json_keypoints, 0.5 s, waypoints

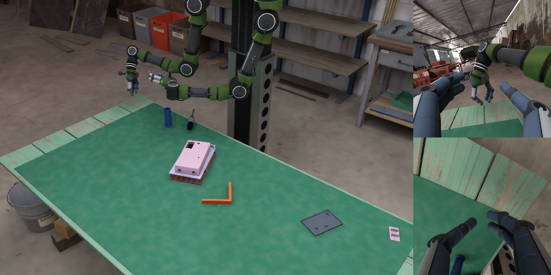R 336 -541 133, 0 0 -100, -87 -50 0, 18, tips 0 -18 146, 12 16 146, -12 17 146. L 310 -350 294, 0 -99 11, -96 -3 -29, 61, tips 0 40 145, 12 -38 147, -12 -38 147. Base. Camera 1626 1286 1231, -61 -57 -55, -68 73 -1
{"right": {"points": [335.2, -541.0, 252.8, 351.9, -531.5, 132.8, 319.3, -550.3, 132.7], "thumb": [0.0, -18.1, 145.6], "index": [11.5, 16.4, 146.5], "middle": [-11.5, 16.8, 146.5]}, "left": {"points": [310.0, -230.8, 280.7, 270.8, -351.2, 282.7, 348.2, -348.8, 306.3], "thumb": [0.0, 39.6, 145.3], "index": [11.5, -38.4, 146.8], "middle": [-11.5, -38.4, 146.7]}, "base": [0.0, 0.0, 0.000]}

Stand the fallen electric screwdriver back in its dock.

{"right": {"points": [335.3, -540.9, 252.6, 352.0, -531.6, 132.7, 319.3, -550.5, 132.6], "thumb": [0.0, -18.0, 145.1], "index": [11.5, 16.7, 146.6], "middle": [-11.5, 16.6, 146.6]}, "left": {"points": [320.0, -184.9, 251.4, 266.8, -299.4, 238.8, 313.0, -298.7, 307.3], "thumb": [0.0, 40.3, 145.3], "index": [11.5, -39.4, 146.7], "middle": [-11.5, -39.5, 146.7]}, "base": [0.0, -0.1, 0.000]}
